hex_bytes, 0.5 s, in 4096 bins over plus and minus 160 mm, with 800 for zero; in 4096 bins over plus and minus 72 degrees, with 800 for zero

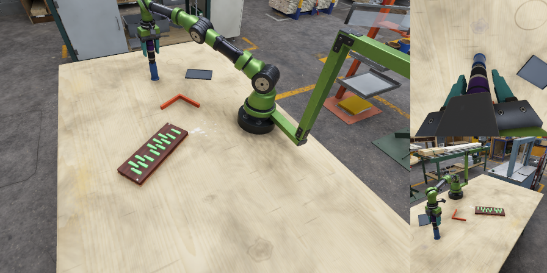R -270 515 1094, -7 100 4, 82 3 57, 56. Camera 1430, 1 72 70, 100 -1 0

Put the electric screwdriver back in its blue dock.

8417EB52283E8B1800679
